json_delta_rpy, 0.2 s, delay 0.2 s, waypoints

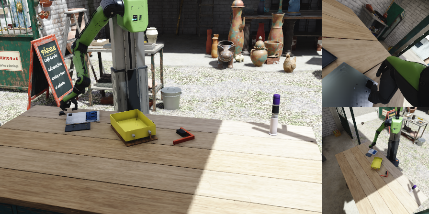R 175 -521 802, -8 -2 -100, -26 -96 4, 15, tips 17 26 106, 17 68 107, 7 44 74, -10 41 66. Base. Camera 2233 -792 1590, -85 38 -37, 42 91 -3

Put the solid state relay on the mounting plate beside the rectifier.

{"arm": {"position": {"x": 0.6, "y": -0.2, "z": 3.2}, "rotation": {"roll": 0.1, "pitch": 0.1, "yaw": 0.0}, "grip": 0.17, "thumb": {"thumb_x": -0.4, "thumb_y": -0.2, "thumb_z": 0.4}, "index": {"index_x": -0.1, "index_y": -0.1, "index_z": 0.0}, "middle": {"middle_x": 0.0, "middle_y": 0.0, "middle_z": 0.1}, "ring": {"ring_x": 0.0, "ring_y": 0.0, "ring_z": 0.1}}}
